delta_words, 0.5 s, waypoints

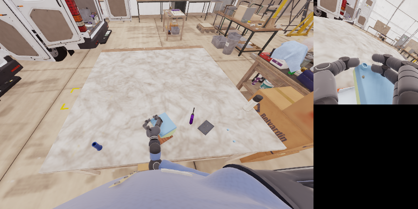R -42 747 451, -11 19 98, 90 -40 18, 28, tips 0 -27 159, 15 24 160, -15 25 160. Base. Head -4 51. Camera 960, 0 78 62, 100 0 0

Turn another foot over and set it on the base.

R right 47 up 52 near 7 ccw 7 tipright 5 open 1t500500500i500501500m500501500 B500500500
